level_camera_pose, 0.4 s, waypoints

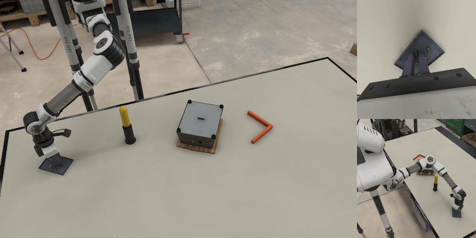R -529 938 694, 0 100 0, 58 0 -81, 13. Base. Camera 954, -3 72 70, 100 4 0
R368734423500600500558500419013 B500500500

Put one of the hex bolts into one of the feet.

R368735423500600500557500418000
